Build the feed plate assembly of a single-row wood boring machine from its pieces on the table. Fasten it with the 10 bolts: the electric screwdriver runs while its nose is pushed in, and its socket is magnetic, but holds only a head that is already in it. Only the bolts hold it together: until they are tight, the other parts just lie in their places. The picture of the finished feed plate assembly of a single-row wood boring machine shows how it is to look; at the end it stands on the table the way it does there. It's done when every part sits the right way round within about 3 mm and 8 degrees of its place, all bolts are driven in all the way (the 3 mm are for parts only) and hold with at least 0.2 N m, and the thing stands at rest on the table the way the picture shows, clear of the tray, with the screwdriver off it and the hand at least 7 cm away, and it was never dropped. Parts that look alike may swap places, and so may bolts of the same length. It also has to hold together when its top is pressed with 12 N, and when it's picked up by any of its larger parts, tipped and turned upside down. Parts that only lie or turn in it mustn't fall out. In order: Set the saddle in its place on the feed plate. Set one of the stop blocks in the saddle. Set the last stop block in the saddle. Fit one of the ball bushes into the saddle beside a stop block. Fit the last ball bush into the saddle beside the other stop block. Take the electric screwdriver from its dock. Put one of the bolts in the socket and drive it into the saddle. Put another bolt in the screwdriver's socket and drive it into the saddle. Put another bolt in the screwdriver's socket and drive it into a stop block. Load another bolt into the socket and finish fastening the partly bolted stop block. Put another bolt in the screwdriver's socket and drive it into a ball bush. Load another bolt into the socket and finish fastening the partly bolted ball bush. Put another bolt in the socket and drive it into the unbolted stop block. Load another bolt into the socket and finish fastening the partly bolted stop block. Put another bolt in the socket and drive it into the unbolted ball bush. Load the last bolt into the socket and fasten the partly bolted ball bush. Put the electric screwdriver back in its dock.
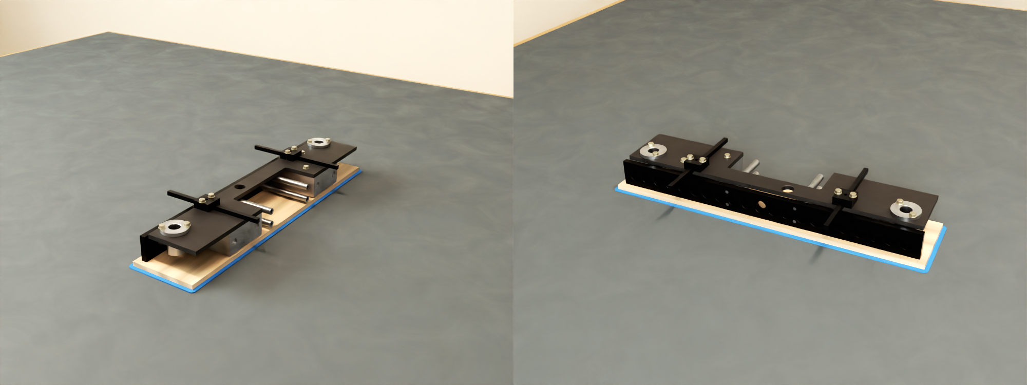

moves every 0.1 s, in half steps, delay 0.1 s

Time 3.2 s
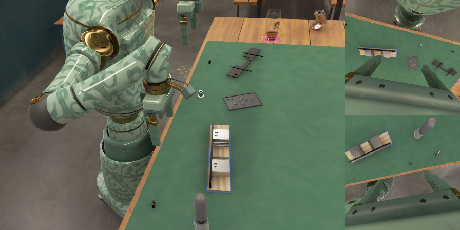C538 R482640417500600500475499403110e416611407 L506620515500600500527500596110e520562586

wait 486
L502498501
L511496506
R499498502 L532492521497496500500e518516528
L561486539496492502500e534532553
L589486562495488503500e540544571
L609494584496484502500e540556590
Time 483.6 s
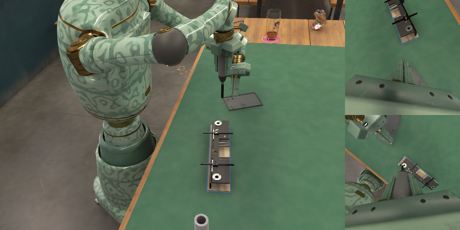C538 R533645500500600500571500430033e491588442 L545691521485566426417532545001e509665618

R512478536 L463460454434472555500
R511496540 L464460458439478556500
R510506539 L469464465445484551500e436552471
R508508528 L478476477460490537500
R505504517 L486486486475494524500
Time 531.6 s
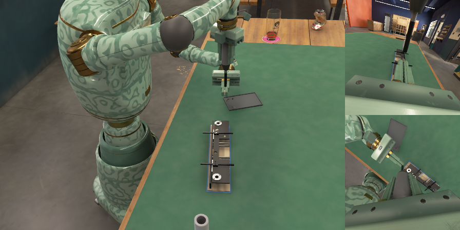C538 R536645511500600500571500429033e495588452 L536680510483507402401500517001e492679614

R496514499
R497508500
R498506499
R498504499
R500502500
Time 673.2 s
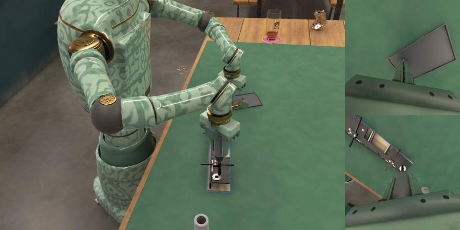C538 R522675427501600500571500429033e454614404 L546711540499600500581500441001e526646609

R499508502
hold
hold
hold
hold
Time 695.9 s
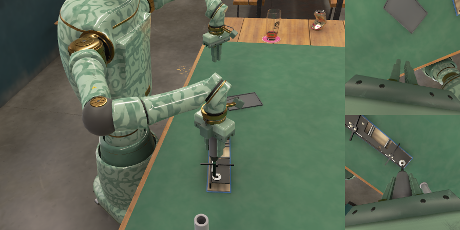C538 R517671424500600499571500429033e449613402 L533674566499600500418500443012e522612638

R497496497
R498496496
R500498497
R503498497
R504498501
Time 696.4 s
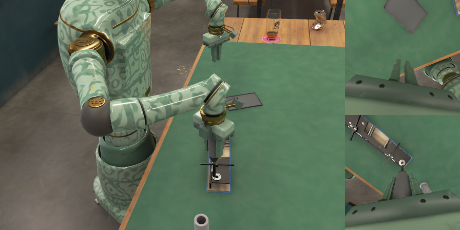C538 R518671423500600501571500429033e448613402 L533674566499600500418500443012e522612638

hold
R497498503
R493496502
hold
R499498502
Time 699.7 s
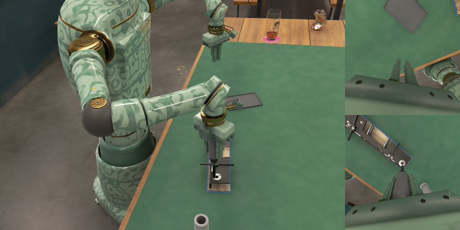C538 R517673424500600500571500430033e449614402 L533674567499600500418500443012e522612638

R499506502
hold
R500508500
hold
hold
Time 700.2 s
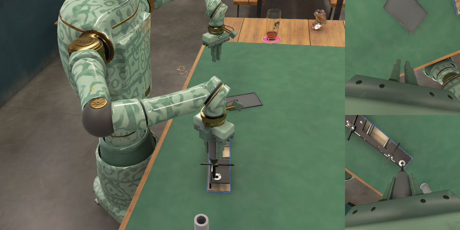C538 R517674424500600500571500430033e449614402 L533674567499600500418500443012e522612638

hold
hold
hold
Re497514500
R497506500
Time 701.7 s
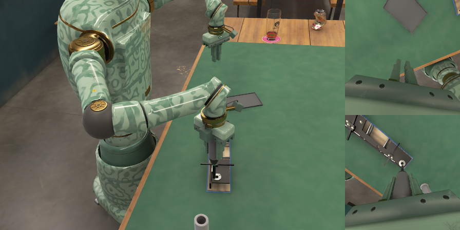C538 R517674424500600500571500430033e449616402 L533674567499600500418500443012e522612637

hold
hold
hold
hold
R498508499
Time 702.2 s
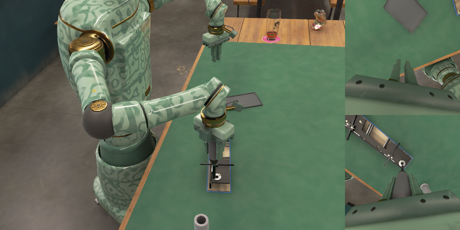C538 R517674424500600499571499430033e448616402 L533674567499600500418500443012e522612637

hold
hold
hold
hold
hold
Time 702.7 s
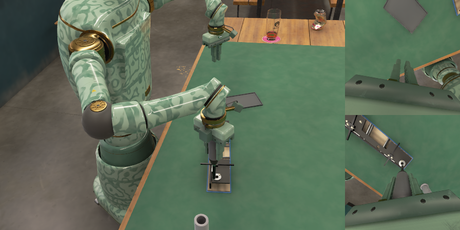C538 R517674424501600500571499430033e448616402 L533674567499600500418500443012e522612638

Re500514500
R500508500
hold
hold
hold
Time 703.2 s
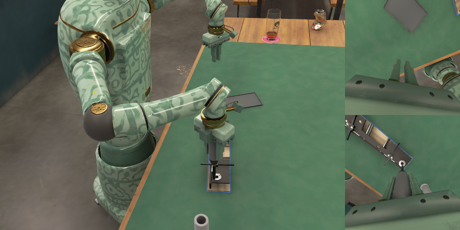C538 R517675424500600500571500430033e448618402 L533674567499600500418500443012e522613638

R499508502
hold
hold
hold
hold
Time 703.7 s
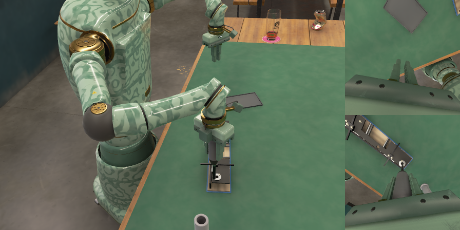C538 R517675424500600499571499430033e448618402 L533674567499600500418500443012e522613638

hold
hold
R500508500
hold
hold
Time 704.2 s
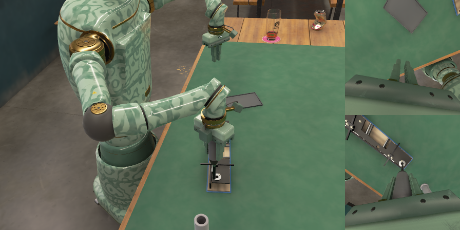C538 R517675424500600500571500430033e449618402 L533674567499600500418500443012e522613638

hold
R497508500
hold
R500508500
R500508500
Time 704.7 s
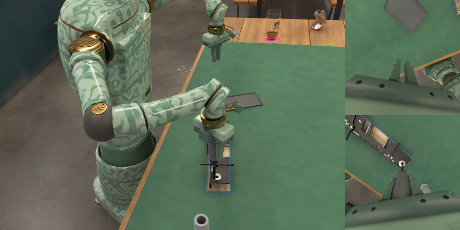C538 R517675424501600500571499430033e448618402 L533674567499600500418500443012e522613638

hold
hold
Re499512502
hold
hold
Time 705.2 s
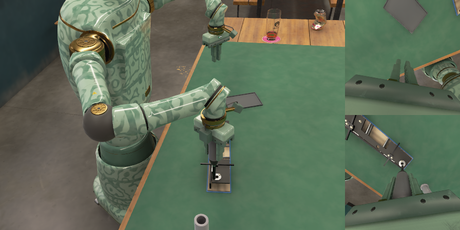C538 R517675424500600500571499430033e448619402 L533674567499600500418500443012e522612638

hold
hold
hold
hold
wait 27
R499504502
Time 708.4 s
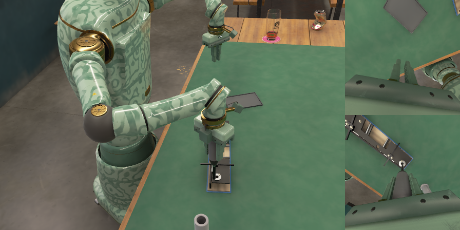C538 R517675424500600500571499430033e448619402 L533674567499600500418500443012e522612638

R499496502
R500484500
R498470499
R496454489
R490452474
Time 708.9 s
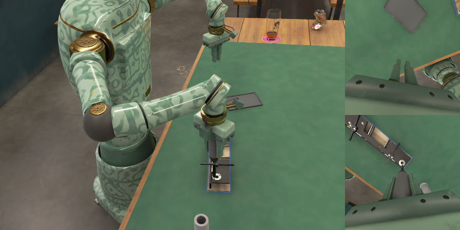C538 R517669423501600500571500430033e448616402 L533674566499600500418500443012e522612638

R485456452
R480462432
R478462425
R476460421
R476462419
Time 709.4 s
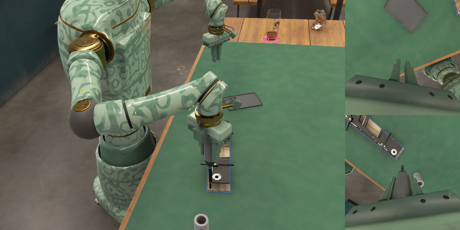C538 R512658405501600501571500430033e440613400 L533674566499600500418500443012e522612638

R477462417
R478460420
R478462423
R479472431
R482486444
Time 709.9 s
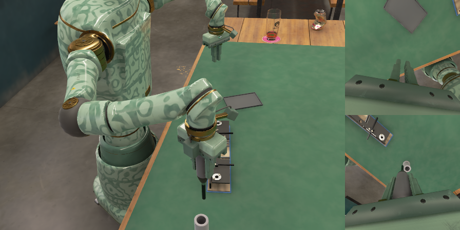C538 R506649383501600501571500430033e437610399 L533674566499600500418500443012e522612638

R486506463
R493524484
R497528495
R500522500
R500512500
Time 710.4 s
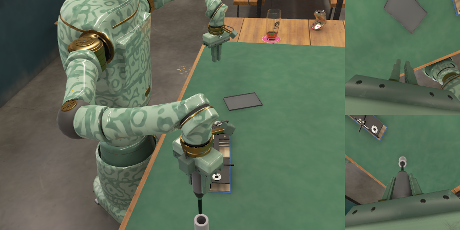C538 R504655378501600500571500430033e435612399 L533674566499600500418500443012e522612638

R499502502
hold
hold
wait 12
R500498500
R500504500
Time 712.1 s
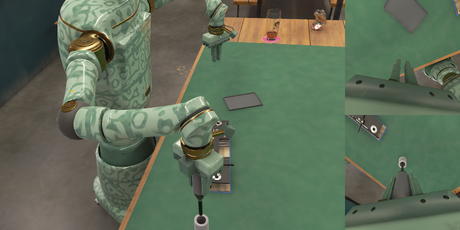C538 R504655378501600500571500430033e435612399 L533674566499600500418500443012e522612638

R499512502
R499522502
R500532500
R498540499
R497542500
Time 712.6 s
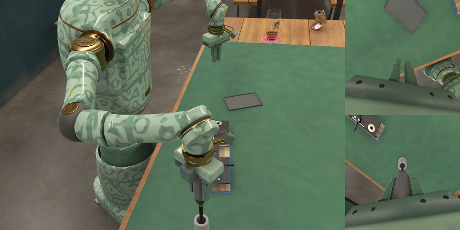C538 R505663378500600500571500430033e435615399 L533674566499600500418500443012e522612638

R497542500
R498544499
R499542502
R499538502
R499528502
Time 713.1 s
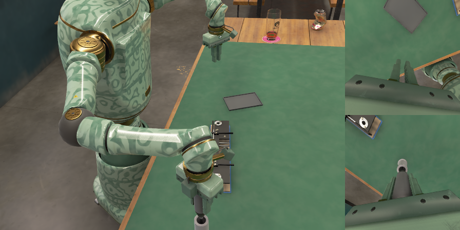C538 R504676378500600500571500430033e435618399 L533674566499600500418500443012e522612638

R499516502
R499506502
hold
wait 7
R499500502
R500504503
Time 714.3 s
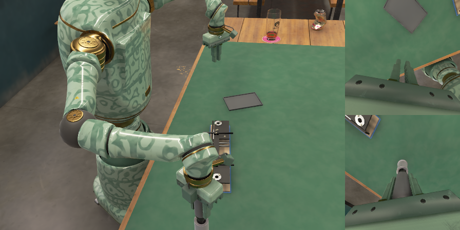C538 R504678378501600500571500429033e435619399 L533674566499600500418500443012e522612638

R500506503
R499508502
R497508500
R499506502
R500504500
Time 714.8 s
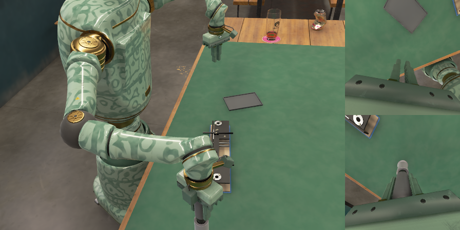C538 R504681378500600500571500429033e435620399 L533674566499600500418500443012e522612638

R500504500
R499504502
R499502502
R499496502
hold
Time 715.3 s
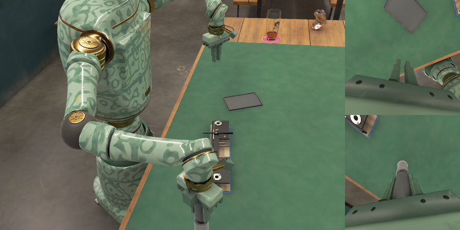C538 R504682378501600500571500429033e435620400 L533674566499600500418500443012e522612637

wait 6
R499498502500500500524
hold
hold
hold
hold
R500492500
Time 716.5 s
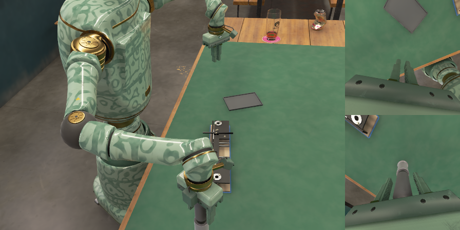C538 R504682378500600500571500430057e435620400 L533674566499600500418500443012e522612638

R500484500
R499470502
R499456502
R500446500
R498444499
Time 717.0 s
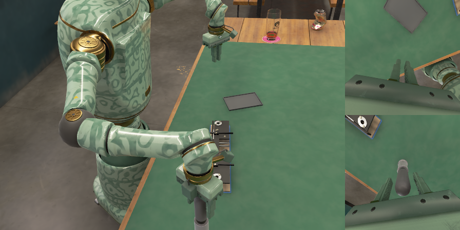C538 R505673378501600500571500429057e434618399 L533674566499600500418500443012e522612637

R498438499
R500434500
R500432500
R499434502
R499446502
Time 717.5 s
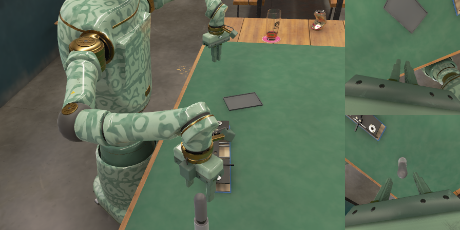C538 R505655378501600500571499429057e435613399 L533674566499600500418500443012e522612637

R500462500
R500480500
hold
hold
hold
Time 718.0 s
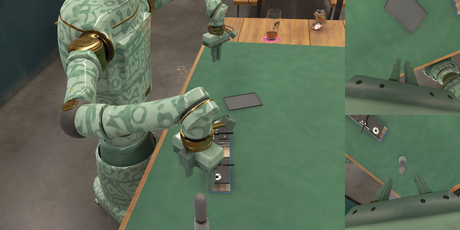C538 R505650378500600500571500430057e436611399 L533674566499600500418500443012e522612637

hold
hold
hold
hold
hold
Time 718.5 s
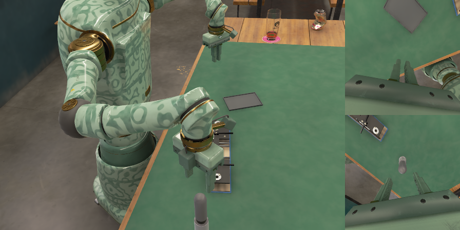C538 R505650378500600500571500430057e437611399 L533674566499600500418500443012e522612638

done
